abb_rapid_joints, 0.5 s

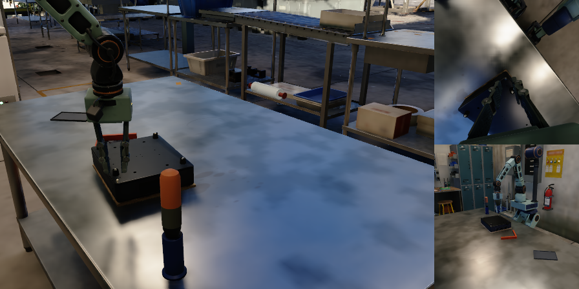R joints -23 15 -17 125 17 39 112, 411 83 117, 3 11 -99, -88 48 3, 28. Torso joints 282. Base. Camera 83 -780 532, 54 75 -38, 81 -59 -1
MoveAbsJ [-23.4,14.7,-17.5,125.1,17.4,39.3,112.1], vmax, fine, tool0;
g_MoveTo 27.6;
Set_torso [281.7];
Set_base [0.0,0.0,0.0];

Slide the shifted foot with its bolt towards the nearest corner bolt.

MoveAbsJ [-27.0,16.1,-17.9,123.2,14.6,39.9,118.5], vmax, fine, tool0;
Set_base [0.0,-0.1,0.0];
